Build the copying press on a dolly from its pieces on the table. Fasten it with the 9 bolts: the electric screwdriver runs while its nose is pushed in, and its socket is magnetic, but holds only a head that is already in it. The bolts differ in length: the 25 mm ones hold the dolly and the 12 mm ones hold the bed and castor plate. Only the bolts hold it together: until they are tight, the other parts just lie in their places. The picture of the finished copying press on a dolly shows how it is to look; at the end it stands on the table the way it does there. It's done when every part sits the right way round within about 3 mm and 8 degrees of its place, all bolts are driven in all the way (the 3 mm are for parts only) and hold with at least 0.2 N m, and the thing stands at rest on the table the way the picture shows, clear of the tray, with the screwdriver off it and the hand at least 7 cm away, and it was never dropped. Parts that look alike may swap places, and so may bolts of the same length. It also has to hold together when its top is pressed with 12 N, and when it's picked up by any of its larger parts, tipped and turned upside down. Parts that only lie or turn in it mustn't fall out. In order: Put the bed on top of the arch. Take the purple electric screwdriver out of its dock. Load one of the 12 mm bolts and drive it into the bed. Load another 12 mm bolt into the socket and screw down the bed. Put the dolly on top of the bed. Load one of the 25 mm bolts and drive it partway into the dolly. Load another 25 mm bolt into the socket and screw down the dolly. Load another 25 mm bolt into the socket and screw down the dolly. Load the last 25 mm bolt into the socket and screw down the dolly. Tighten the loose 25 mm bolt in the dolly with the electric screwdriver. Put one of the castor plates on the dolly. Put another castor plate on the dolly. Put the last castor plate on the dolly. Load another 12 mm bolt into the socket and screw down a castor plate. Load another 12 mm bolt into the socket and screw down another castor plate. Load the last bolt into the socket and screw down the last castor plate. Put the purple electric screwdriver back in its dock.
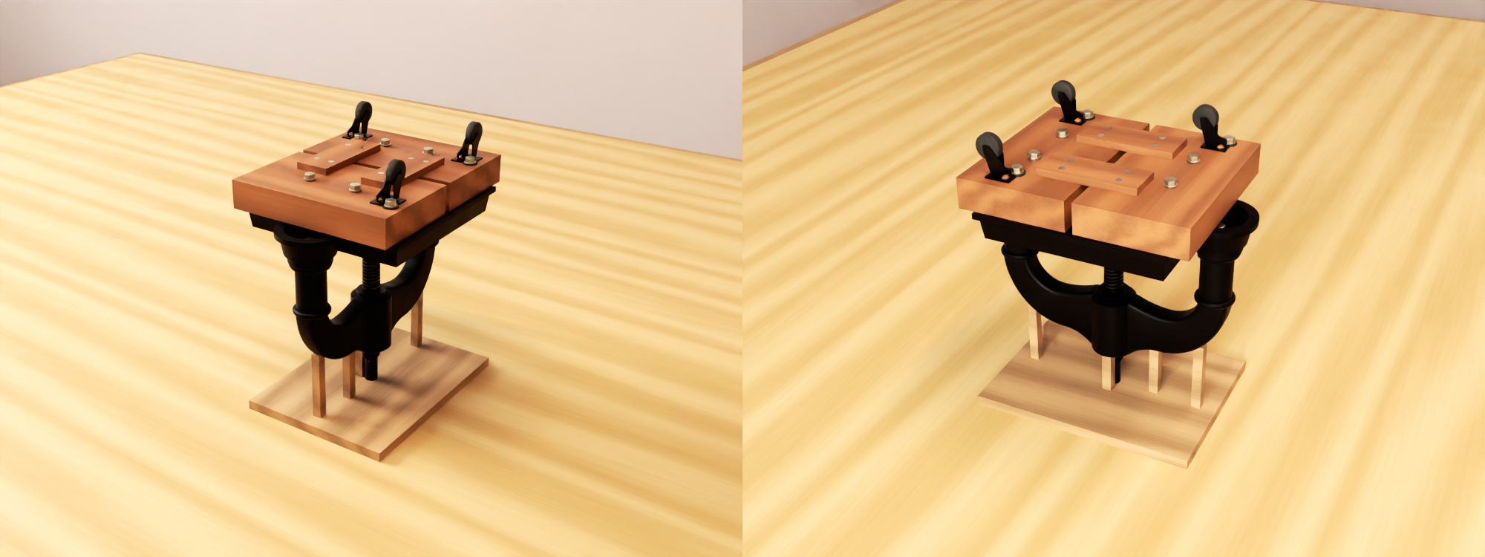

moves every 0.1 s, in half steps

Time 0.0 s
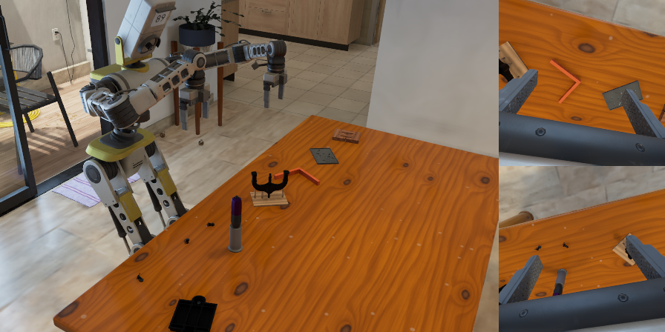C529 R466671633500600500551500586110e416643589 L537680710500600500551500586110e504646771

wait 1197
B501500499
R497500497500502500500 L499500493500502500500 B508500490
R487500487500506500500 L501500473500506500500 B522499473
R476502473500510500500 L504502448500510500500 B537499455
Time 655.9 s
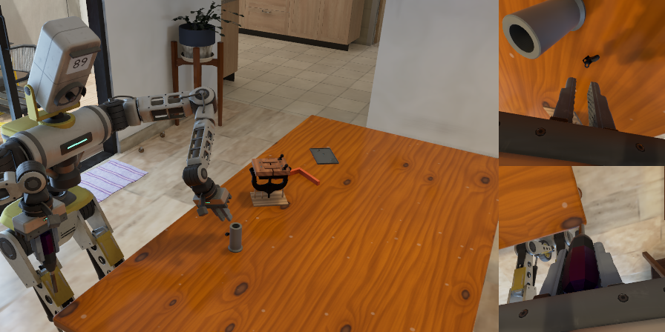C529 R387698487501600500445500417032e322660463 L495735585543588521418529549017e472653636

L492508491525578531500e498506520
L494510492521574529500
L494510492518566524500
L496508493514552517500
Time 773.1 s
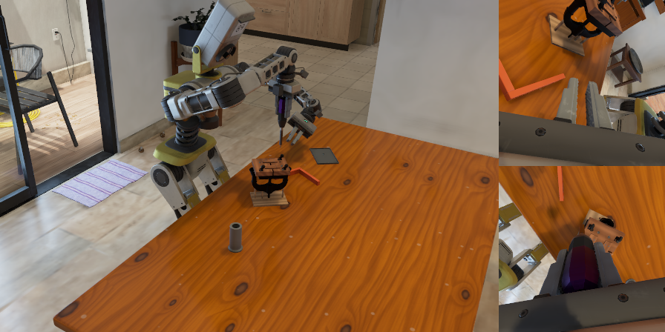C529 R541673659500600501570501429032e493634607 L556720700450544425423439516012e551685806

R490522454500508500500 L516546516566468542500
R494524474498504501500 L517540517566464539500
R497520490 L521538519565458537500
R499512498 L528536521562454534500
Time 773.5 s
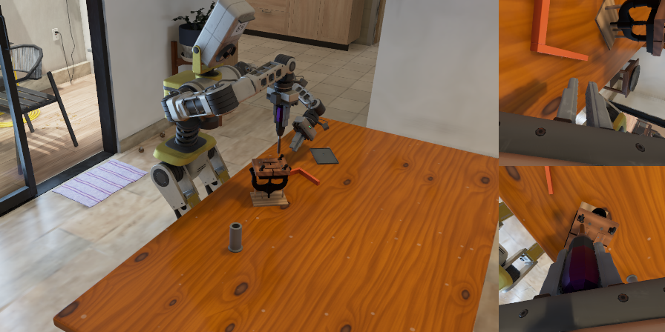C529 R540678652500600501567501426032e489637602 L560729704453563438447424463012e554684803

L530532524561450530500
L533528527560444526500
L536526528559440524500
L537524529555436522500
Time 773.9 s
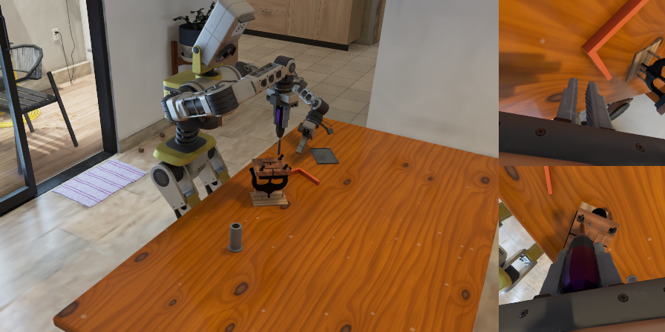C529 R540679652500600501567501426032e489637602 L567736710460578452487443419012e557683800

L540522532554432518500
L545520536551430512500
L551516536548428507500
L555512538545426504500
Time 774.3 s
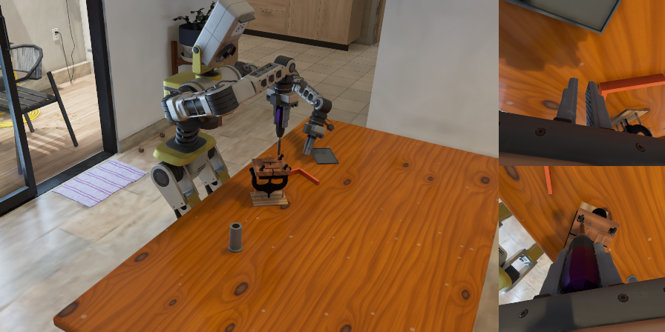C529 R540679652500600501567501426032e489637602 L576740718473590467537478410012e558682799

L556508542544424500500
L555502545540422495500
L557498544535420492500
L555496545531424490500
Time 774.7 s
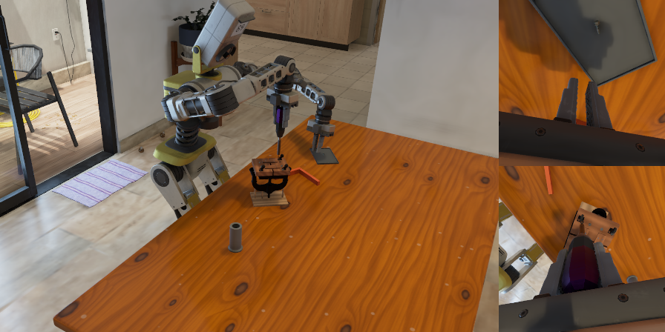C529 R540679652500600501567501426032e490637602 L589741727490598484582499442012e559680798

L548494543527434488500
L538494536521446491500
L524494527513462494500
L513496515509478498500
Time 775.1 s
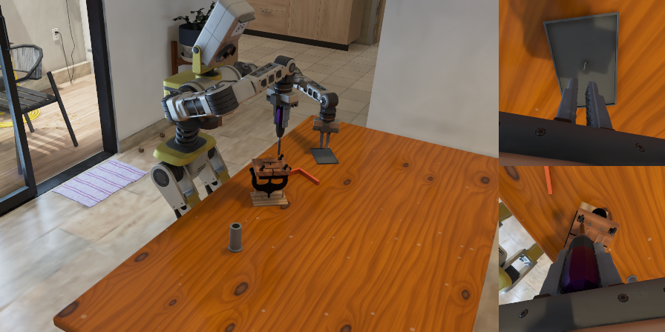C529 R540679652500600501567501426032e490637602 L597739735500600498598500480012e560680797

L505498506504490499500
L501500502502498499500
hold
hold
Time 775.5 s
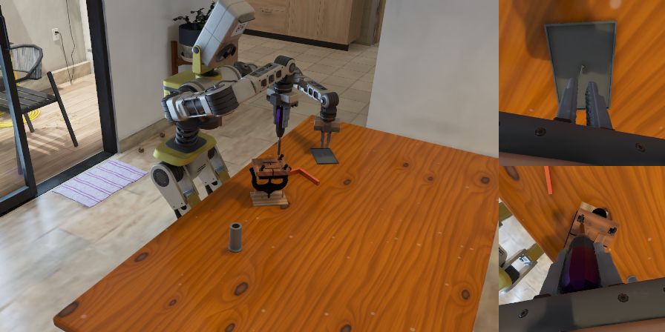C529 R540679652500600501567501426032e490637602 L598739736500600500599500484012e560680797

hold
hold
hold
hold
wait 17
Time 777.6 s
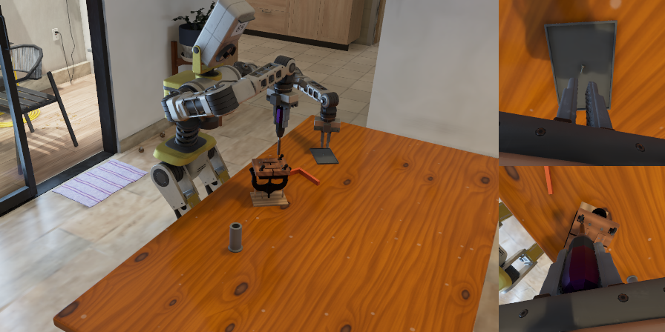C529 R540679652500600501567501426032e490637602 L598739736500600500599500484012e560680797

hold
hold
hold
hold
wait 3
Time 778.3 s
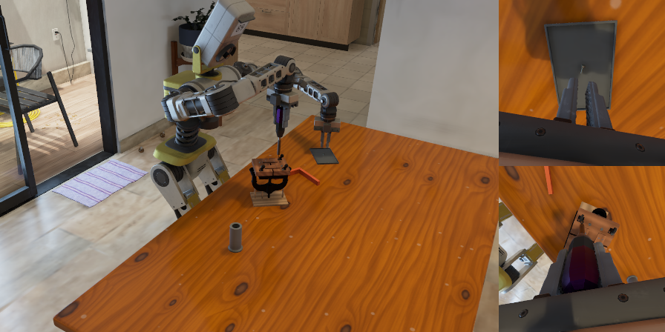C529 R540679652500600501567501426032e490637602 L598739736500600500599500484012e560680797

hold
hold
hold
hold
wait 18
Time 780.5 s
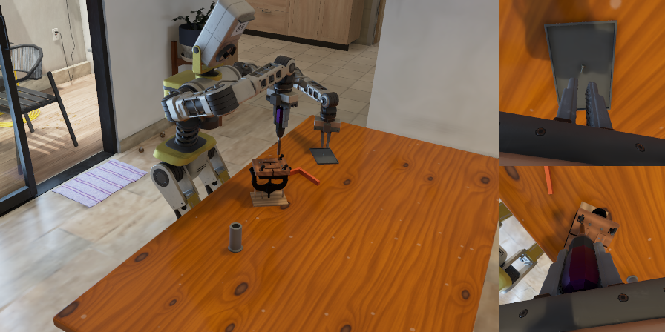C529 R540679652500600501567501426032e490637602 L598739736500600500599500484012e560680797

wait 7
R501502502 L500508500
R505506503 L500520500500498500500
R504510502 L500534500
R501508502 L500540500500496500500
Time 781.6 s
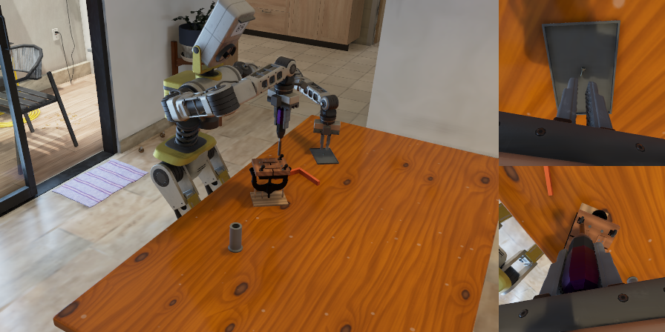C529 R540680653500600501567501426032e490638602 L598743736500600500599500485012e560681797

R500506500 L499536498
R500506500 L499526498
L500518500
R500502500 L500512500500500500495
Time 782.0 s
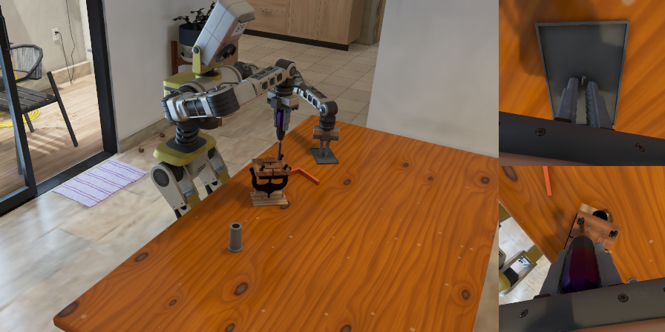C529 R540682653500600501567501426032e490639602 L598749735500600500599500486012e560683796

hold
hold
L501500504
L501500507
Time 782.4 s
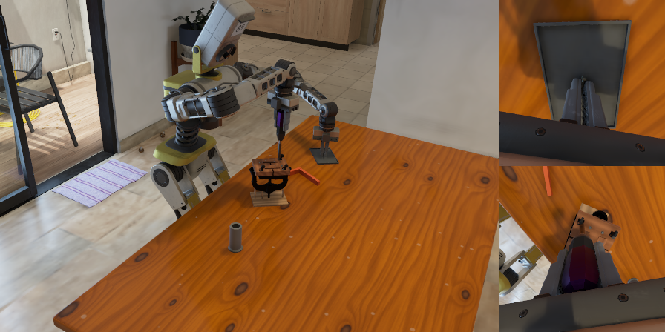C529 R540682653500600501567501426032e490639602 L598750736500600500599500486005e560683796

hold
L500502500500500500495
hold
L500502500
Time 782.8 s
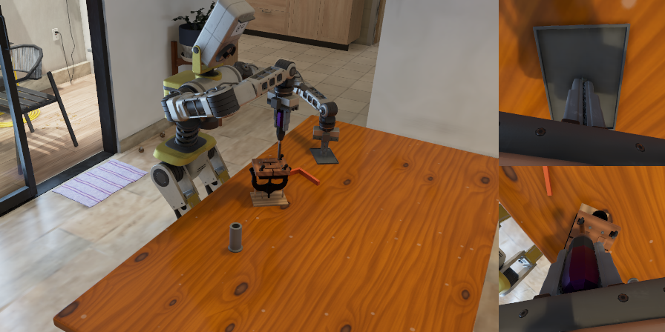C529 R540682653500600501567501426032e490639602 L598750736500600500599500486002e560683796

hold
hold
hold
hold
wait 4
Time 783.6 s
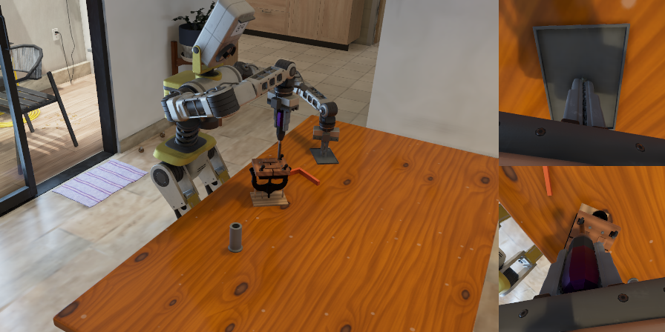C529 R540682653500600501567501426032e490639602 L598750736500600500599500486002e560683796

Re518548493 Le492528499
hold
R500500500500502500500
hold
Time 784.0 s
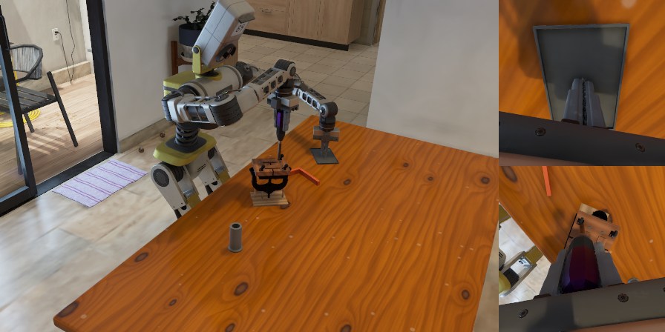C529 R540682653500600501567500425032e493645601 L598750736500600500599500486002e559687796

hold
hold
hold
R500498500
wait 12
R500500500
R500506500
R500508500
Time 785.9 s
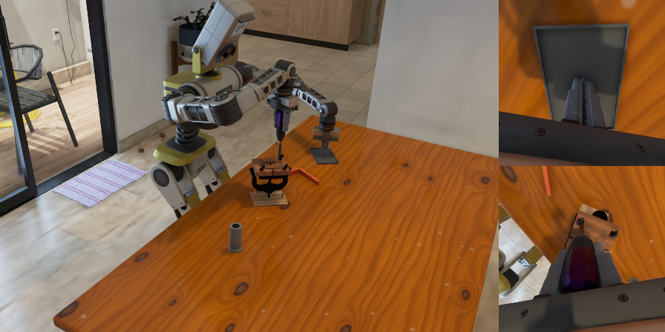C529 R540683653500600501567500425032e493645601 L598750736500600500599500486002e559687796

R500504500
R500502500
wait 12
R500504500
R500512500
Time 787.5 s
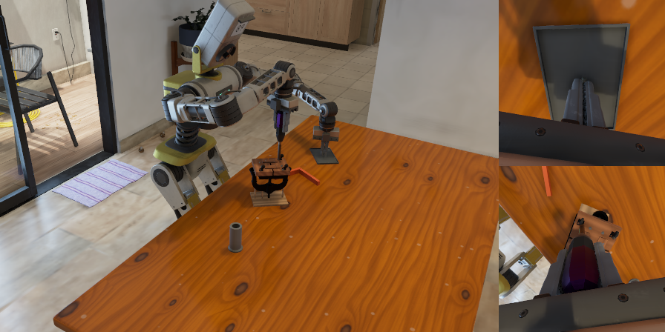C529 R540683653501600501567500425032e493645601 L598750736500600500599500486002e559687796

R500516500
R500514500
R502512499
hold
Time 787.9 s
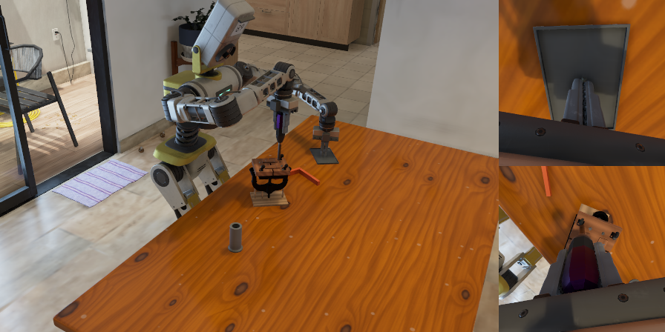C529 R540684653501600501567500425032e493646601 L598750736500600500599500486002e559687796

hold
R500512500
hold
Re506522498
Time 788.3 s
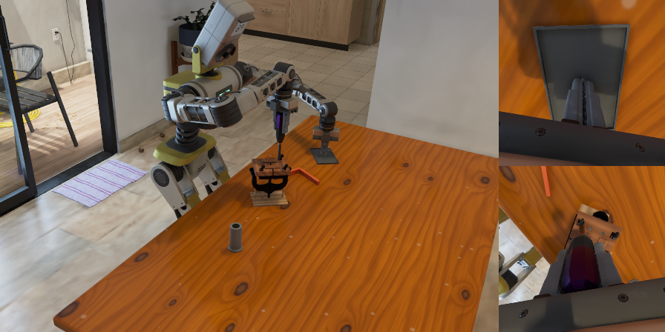C529 R540684653501600501567500426032e493646601 L598750736500600500599500486002e559687796

R502514499 L500498500
L500494500
L500486497498504501500
L496478493496512501500
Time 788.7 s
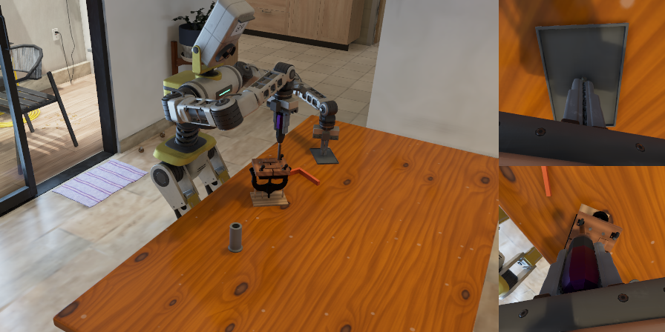C529 R540685653501600501567500426032e493648601 L597748736500600499599500484002e559686796

L489478486491526502500
L475482479485544507500
R500514500 L464488472479560509500
L456494469475572510500
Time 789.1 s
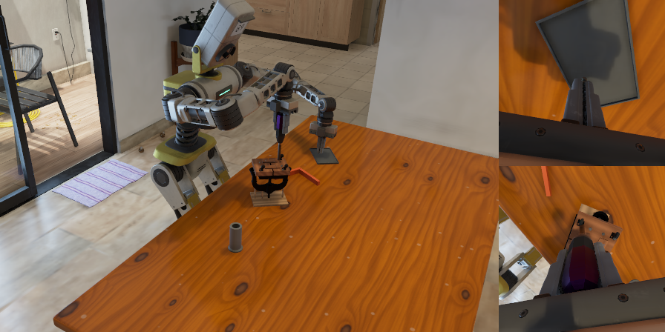C529 R540685653501600501567500426032e493648601 L591745731493599488586500450002e558684798

L451494465472578510500
L448492465467580507500
L446488466463580505500
L448486468460578502500
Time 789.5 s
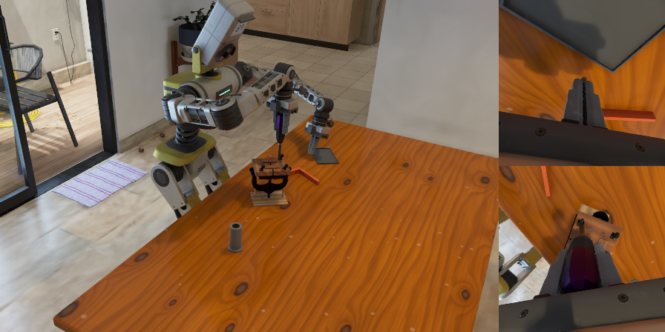C529 R540685653501600501567500426032e493648601 L580742724476593473544485411002e556685800

R502514499 L450482468457576499500
L452480467454574494500
L453476469450572489500
L456474469447568486500
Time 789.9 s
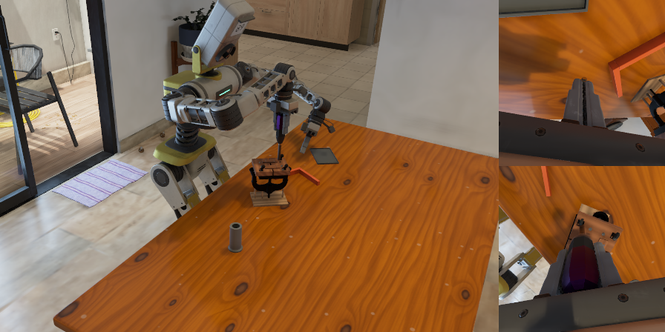C529 R540685653501600501567500426032e493648601 L569738717462583458491452413002e555685802

L457472470445566483500
R500514500 L460470471442562480500
L464468472438558476500
L469466471439552473500
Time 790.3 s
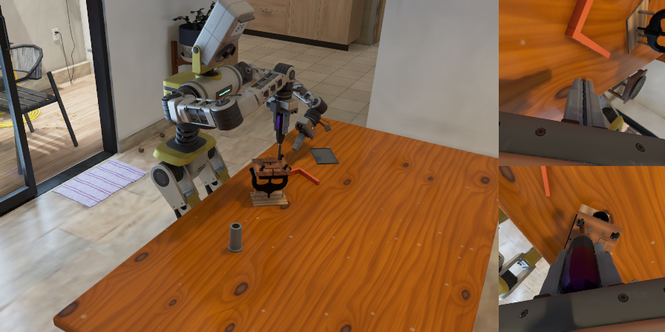C529 R540685653501600501567500426032e493648601 L561731711452568444449427454002e552686804

L473464470439546470500
L476458471435542468500
L479456471432538465500
R500514500 L483454473431532464500
